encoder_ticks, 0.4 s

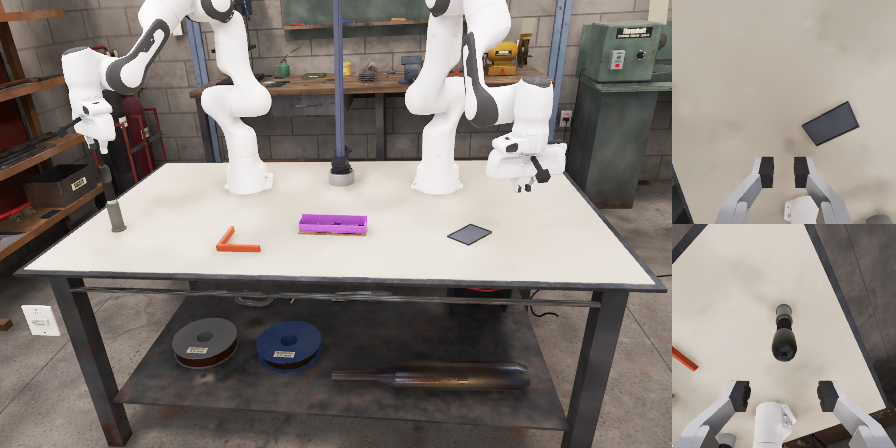R joints -4 -8 -37 135 -7 50 -182, 431 -688 280, 3 -3 -100, -56 -83 1, 60. L joints -32 3 7 142 -1 35 -11, 489 558 169, -1 0 -100, 23 -97 0, 18. Camera 1770 240 674, -89 -14 -43, -13 99 -5
2002,1958,1628,3581,1974,2612,-28,60,1679,2083,2133,3666,2038,2444,1919,18

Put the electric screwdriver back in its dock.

done
